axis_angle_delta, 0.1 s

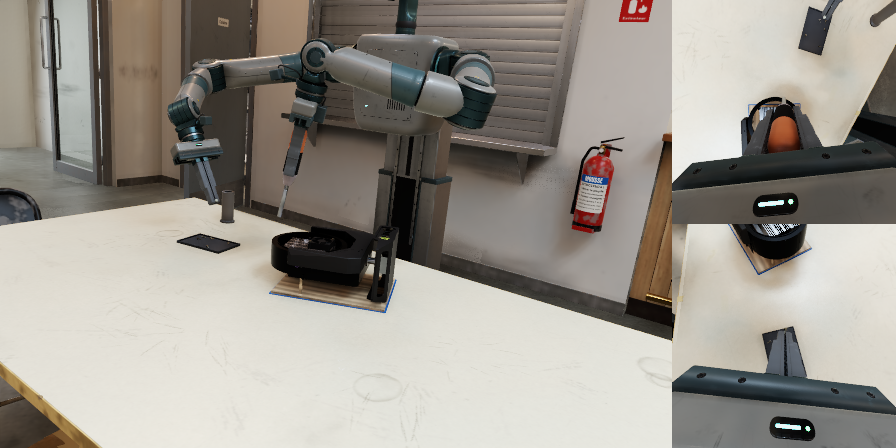R 642 -197 133, 3 54 -84, 98 -20 -9, 2. L 658 92 269, 0 -23 -97, -84 -53 12, 35. Base. Camera 1597 917 475, -78 -57 -26, -60 79 8

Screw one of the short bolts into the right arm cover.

right position: 0.4 -0.2 2.4; rotation: 0.64 -0.38 0.67 12.8; gripper: 0.0
left position: -0.6 -6.9 1.0; rotation: -1.00 0.01 0.00 11.8; gripper: 2.5
base: 0.0 0.0 0.0
